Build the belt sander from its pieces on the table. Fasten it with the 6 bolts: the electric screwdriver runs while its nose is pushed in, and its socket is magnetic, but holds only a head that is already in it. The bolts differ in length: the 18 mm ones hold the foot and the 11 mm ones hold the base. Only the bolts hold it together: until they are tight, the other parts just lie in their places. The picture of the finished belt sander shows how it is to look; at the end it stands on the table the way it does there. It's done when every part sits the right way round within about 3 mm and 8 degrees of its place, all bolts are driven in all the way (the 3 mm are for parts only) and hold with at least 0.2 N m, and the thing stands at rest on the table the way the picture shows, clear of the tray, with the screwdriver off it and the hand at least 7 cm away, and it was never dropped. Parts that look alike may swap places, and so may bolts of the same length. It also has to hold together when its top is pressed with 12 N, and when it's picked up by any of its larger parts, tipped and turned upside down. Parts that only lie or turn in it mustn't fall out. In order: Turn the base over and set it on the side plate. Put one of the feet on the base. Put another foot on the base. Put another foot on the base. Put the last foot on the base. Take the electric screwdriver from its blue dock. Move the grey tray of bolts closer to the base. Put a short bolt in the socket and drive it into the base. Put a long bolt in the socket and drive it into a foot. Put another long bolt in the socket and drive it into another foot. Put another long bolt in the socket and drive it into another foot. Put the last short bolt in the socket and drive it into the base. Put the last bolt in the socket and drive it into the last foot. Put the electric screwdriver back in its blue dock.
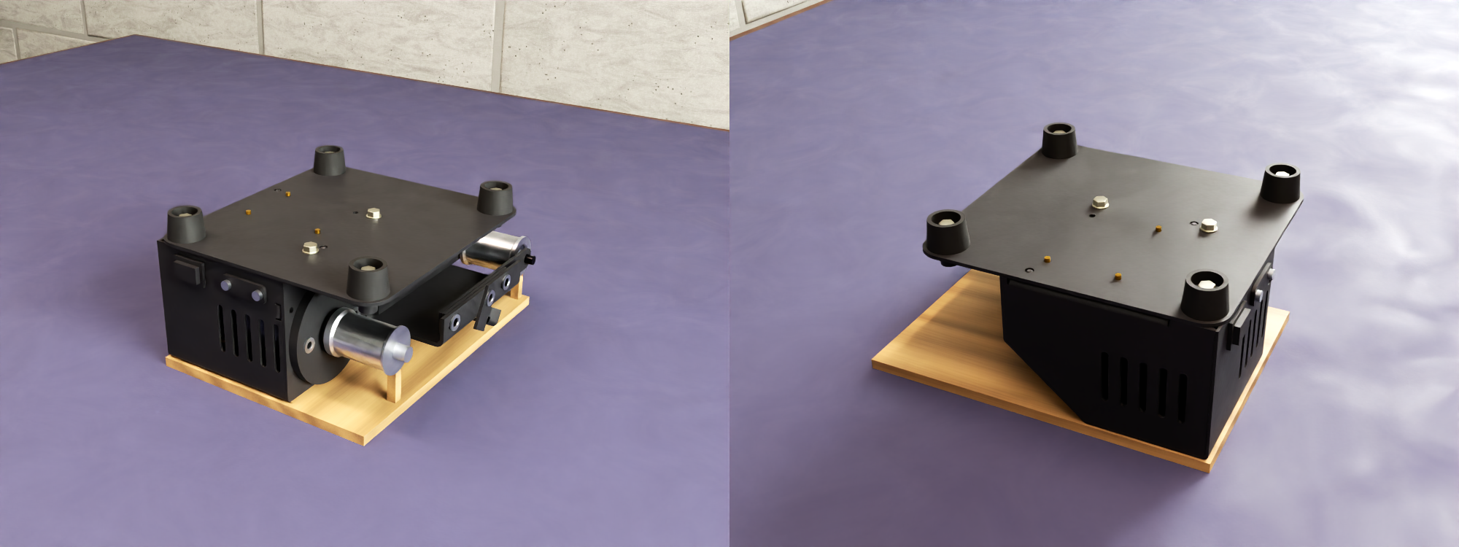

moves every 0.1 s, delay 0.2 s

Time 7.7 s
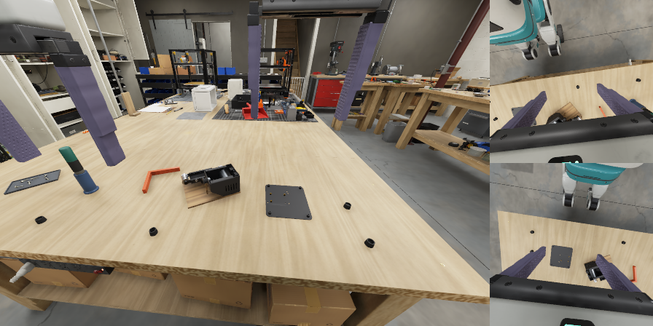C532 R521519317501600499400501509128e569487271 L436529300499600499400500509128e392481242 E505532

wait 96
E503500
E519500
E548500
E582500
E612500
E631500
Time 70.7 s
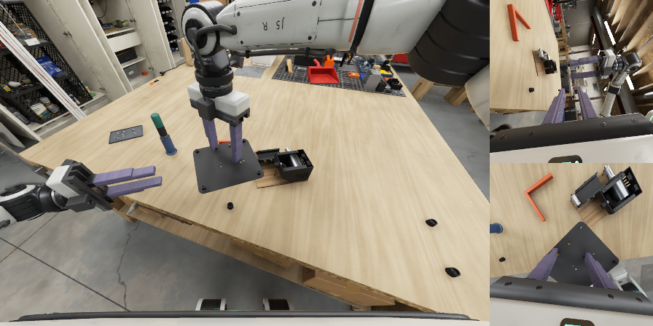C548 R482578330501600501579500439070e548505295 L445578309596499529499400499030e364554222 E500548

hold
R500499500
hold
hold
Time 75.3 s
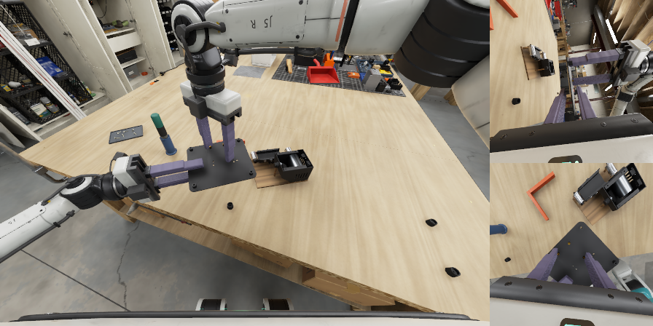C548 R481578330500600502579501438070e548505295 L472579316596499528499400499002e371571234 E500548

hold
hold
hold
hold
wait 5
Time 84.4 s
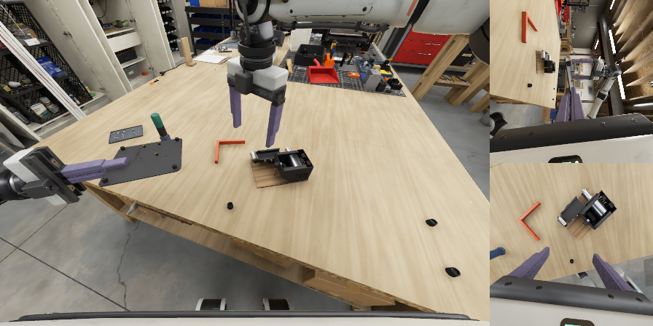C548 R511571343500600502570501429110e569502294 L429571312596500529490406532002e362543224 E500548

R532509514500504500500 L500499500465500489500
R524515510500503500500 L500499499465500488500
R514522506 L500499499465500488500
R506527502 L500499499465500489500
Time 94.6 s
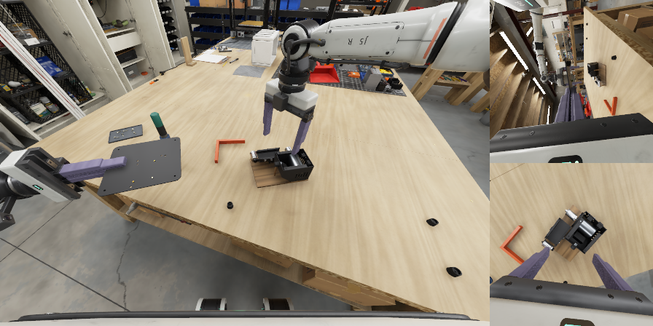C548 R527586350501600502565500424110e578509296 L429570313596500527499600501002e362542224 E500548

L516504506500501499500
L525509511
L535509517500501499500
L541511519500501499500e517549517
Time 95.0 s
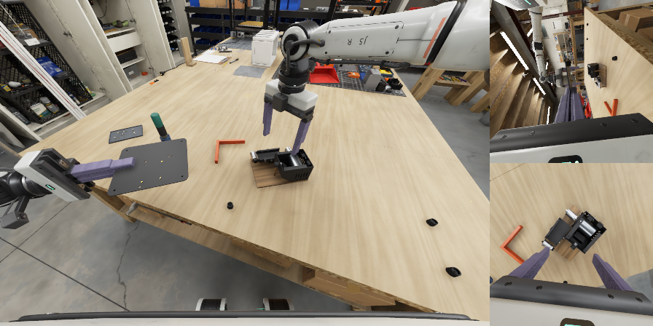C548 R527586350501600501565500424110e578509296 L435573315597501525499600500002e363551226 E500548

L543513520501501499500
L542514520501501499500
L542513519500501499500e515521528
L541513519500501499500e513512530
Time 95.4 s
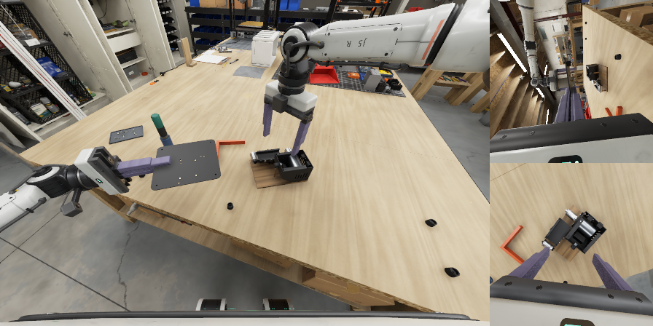C548 R527587350501600501565500424110e578509296 L456581325598501522499600500002e371570236 E500548

L540514519e515509532
L539514519500501499500e516507532
L539512519500501499500e517504533
L539512519500501499500e518502533
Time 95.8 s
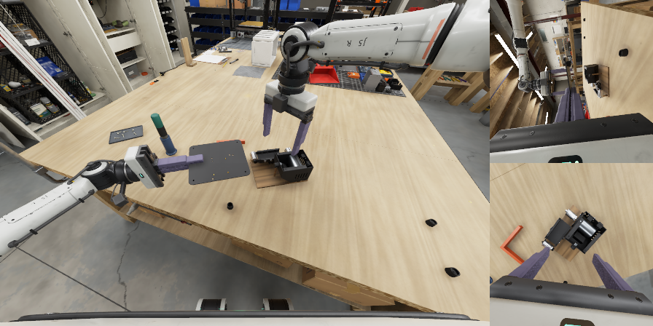C548 R527587350501600502565500424110e578509296 L474588333598501519499600500002e377574250 E500548

L538511518e520502532
L535510517501501499500
L533509516
L532508515500500499500
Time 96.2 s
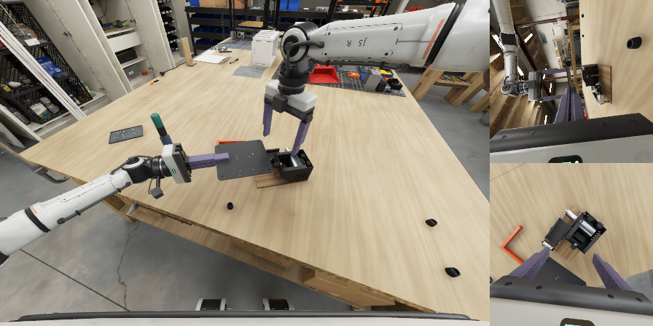C548 R527587350501600502565500424110e578509296 L489592339599500517500600500002e386575264 E500548

L531508514
L530507514500500499500
L530506515
L530505515
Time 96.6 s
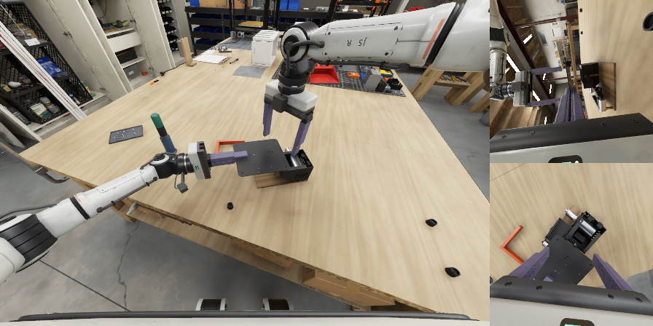C548 R527587350501600502565500424110e578509296 L503597346599500516500600500002e398579273 E500548

L528504514
L527504513
L526504512
L524504509
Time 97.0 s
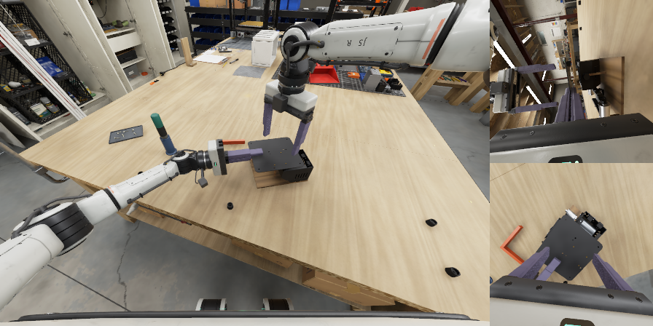C548 R527587350501600502565500424110e578509296 L516599352599500516500600500002e410581279 E500548

L518503507
L511501505
hold
hold
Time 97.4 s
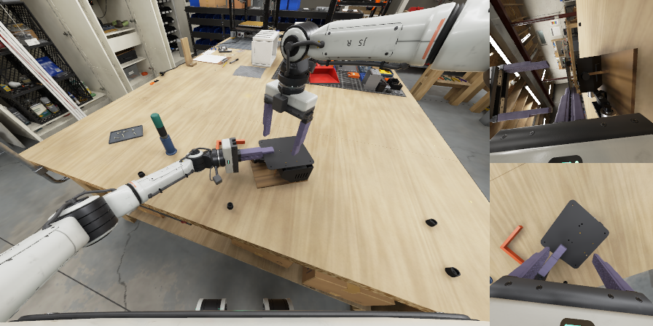C548 R527587350501600501565500424110e578509296 L524601356599500517500600500002e419581283 E500548

hold
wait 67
L501499500
L501502502
L501506503
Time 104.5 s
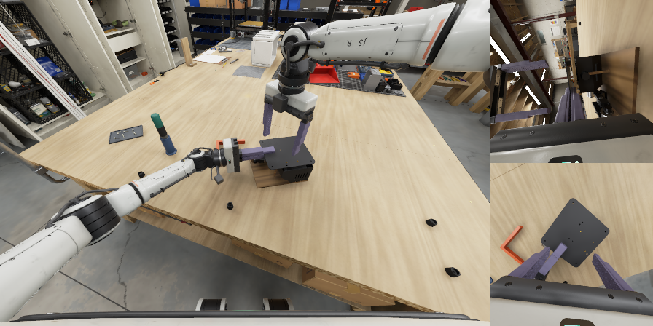C548 R527587350501600501565500424110e578509296 L524601356599500517499600500002e419581283 E500548

L500508502
L500507500500500500500
L500503500
L500500500
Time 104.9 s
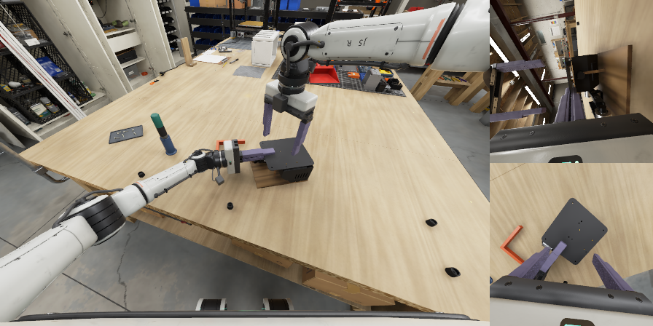C548 R527587350501600501565500424110e578509296 L524605357599501517499600500002e422582283 E500548

hold
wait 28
L500499500
L500500500501500499500
L500500500
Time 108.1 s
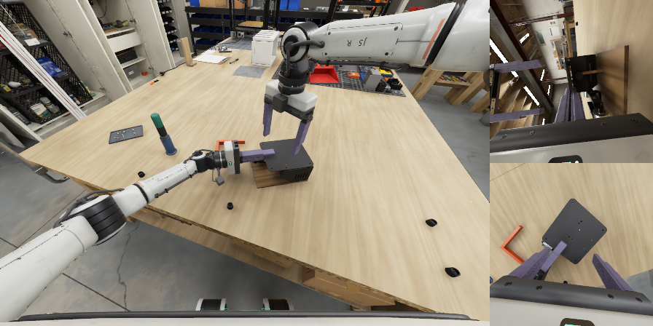C548 R527587350501600501565500424110e578509296 L524605357599501517499600500002e422582283 E500548

L500501500
L500501500500499498500
L500501501
L500501501
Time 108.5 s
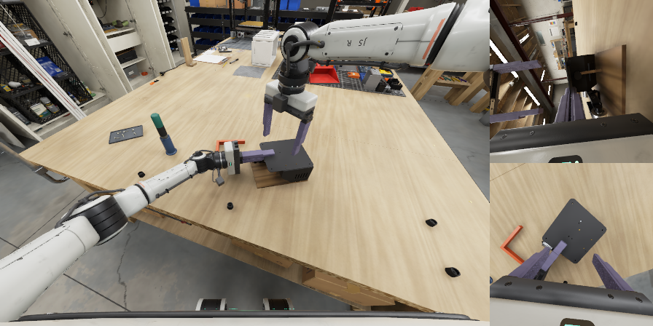C548 R527587350501600501565500424110e578509296 L524606357598500517500600501002e422583283 E500548

hold
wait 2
L499499500
hold
L499499499
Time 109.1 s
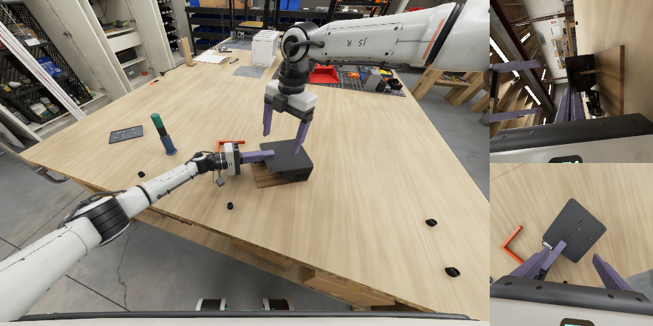C548 R527587350501600501565500424110e578509296 L524606357599500517500600501002e423583283 E500548

L500500499
hold
L501499500
L501499500
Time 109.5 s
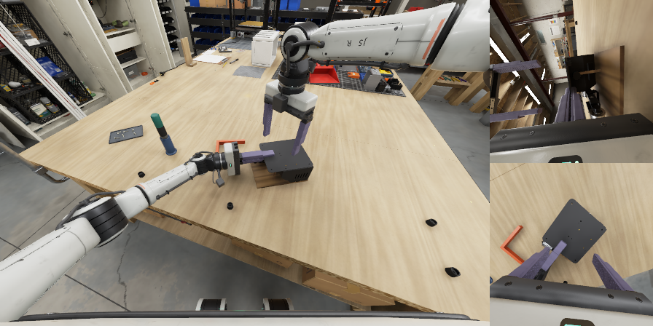C548 R527587350501600501565500424110e578509296 L524606357598500517500600501002e423583283 E500548

L501499501
hold
L500499501
L500499501501500500515
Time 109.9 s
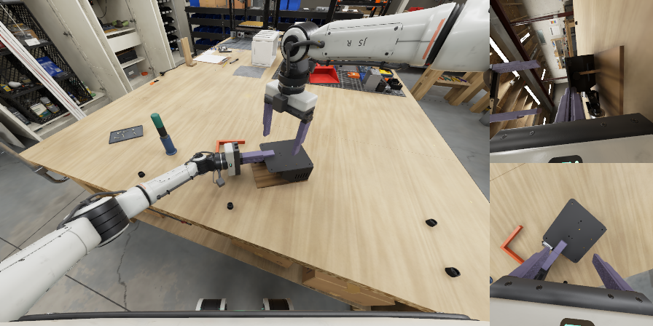C548 R527587350501600501565500424110e578509296 L524607357599500517500600501002e423583283 E500548

L499499500501500500506
L499499500500499500508
hold
hold
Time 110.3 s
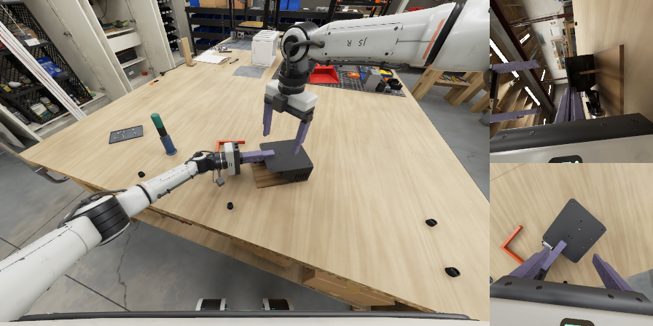C548 R527587350501600502565500424110e578509296 L524606357599500517499600501016e423583283 E500548

hold
L500500500
hold
hold
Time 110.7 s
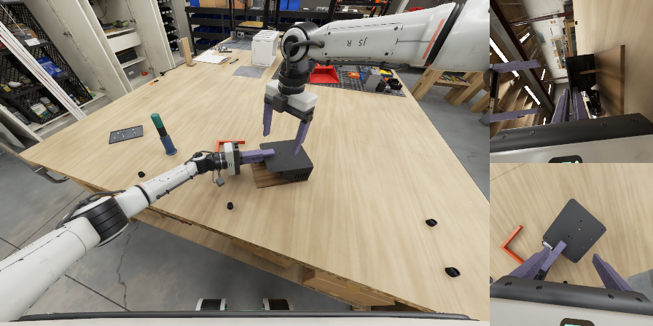C548 R527587350501600502565500424110e578509296 L524606357598500517499600501010e423583283 E500548

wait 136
R500500500500500500460
R503497498500500500460 L495500499
R508492496500500500460 L489500497
R520494491500500500460 L481500496
R534502485500500500462 L474500496
R542508482 L470499495
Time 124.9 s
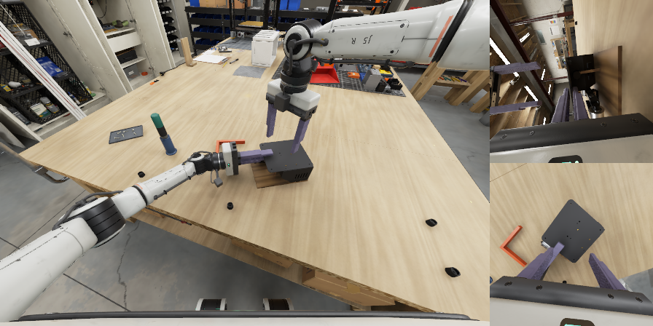C548 R531585348501600502565501424070e583508294 L520606356598500517499600501010e419583282 E500548

R543508482 L470496494
R543506482 L476486495
R543506481 L485473497
R544507481 L489467497502502502500
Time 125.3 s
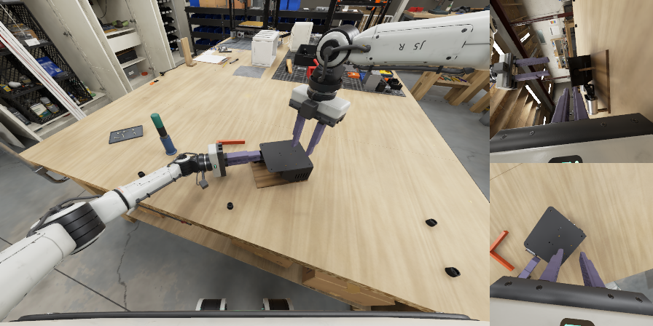C548 R550588341501600502565501424042e600508285 L507603354598501518499600501010e408581278 E500548

R545509482 L486468495504505505500
R545509482 L479473491506509509500
R544508482e527507471 L472479486510513514500
R544509482 L466485483513516519500e481457508
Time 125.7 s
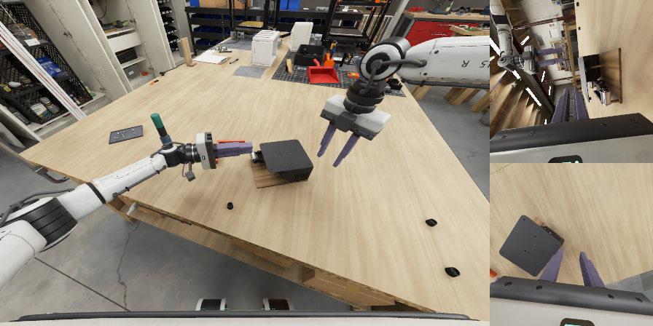C548 R567591333501600502565501424042e616512273 L502591352599505513494600505010e398571279 E500548

R544510481e527520469 L463490482514518521500
R545510481 L461493483514519521500
R545510481 L460496483514519522500
R544508482 L459494483515519522500
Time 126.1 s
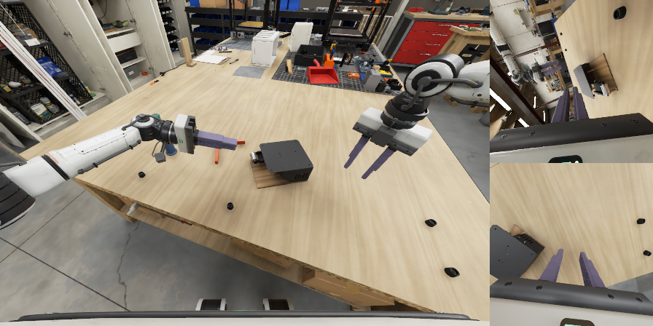C548 R587595325501600502565501424042e627519259 L487585345594533493470591528010e390554282 E500548

R543508482 L459494484514519521500
R543508482 L460493485514519521500
R544507482 L459492486514518522500
R543507482 L459491486514518522500
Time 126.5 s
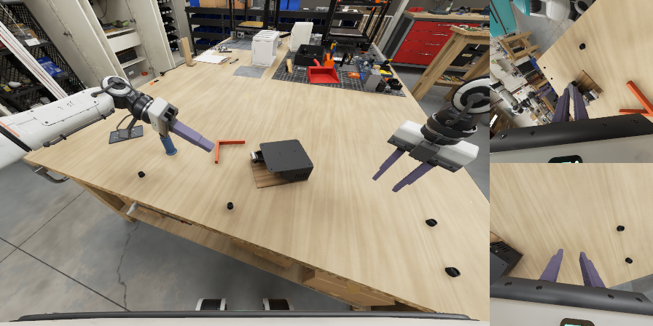C548 R606599317501600502565501424042e634526245 L469582338575563480456570556010e387540282 E500548

R542508482 L458491486514519522500
R543509482 L457492487514519522500
R545510482 L457492488514519522500
R542512483 L457491488514519522500
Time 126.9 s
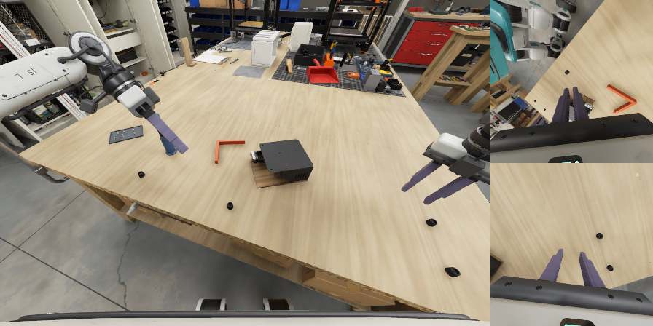C548 R628603308501600502565501424042e637533233 L449577331540590482457536583010e384530279 E500548

R535514486 L457490489514519521500
R525519490 L462490491512516519500
R515523494 L471491493509512515500e492488488
R507523497 L482494496505508510500
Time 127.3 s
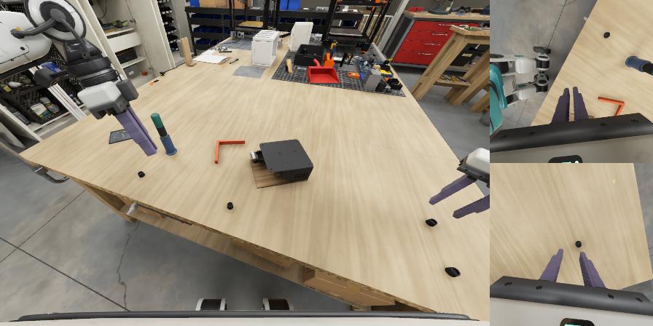C548 R642608303501600501565501424042e637537227 L433573327511599494473509596010e379524272 E500548

R502520499 L493497498
R500514499
hold
hold
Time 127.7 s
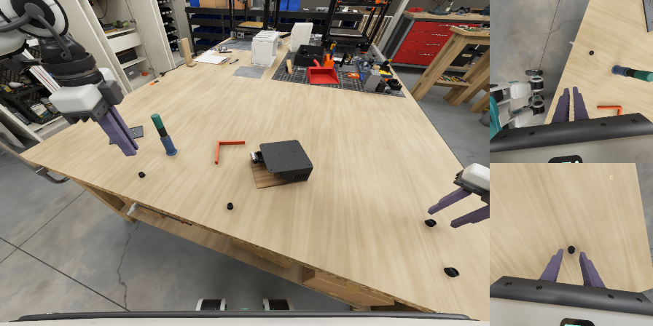C548 R645618301501600501565500424042e637537227 L426572325498600500482500598010e378522270 E500548

hold
R500500501
hold
R500500500500499500500
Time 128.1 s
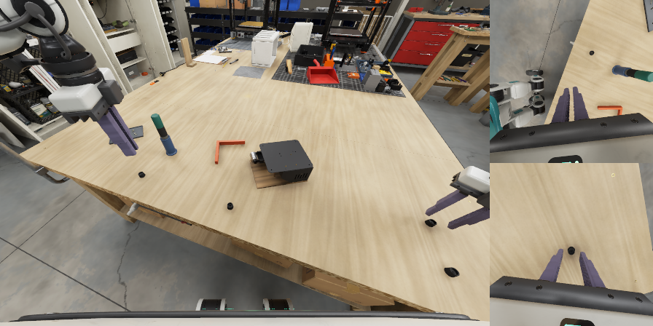C548 R645619301501600501565500424042e637537227 L427572325498600500482500598010e378522270 E500548

hold
hold
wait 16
R500506500
R501514499
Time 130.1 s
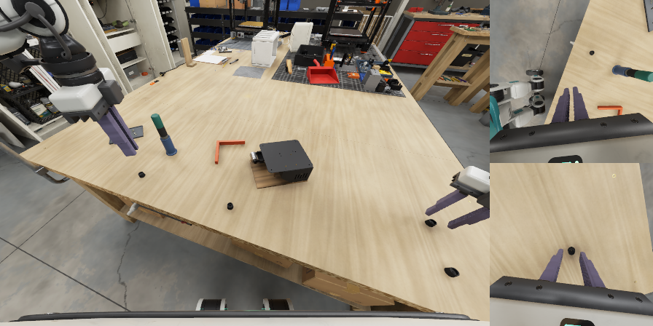C548 R645619301501600501566500424042e637537227 L427572325498600500482500598010e378522270 E500548

R501519499
R500518500
R499512501
R499505500
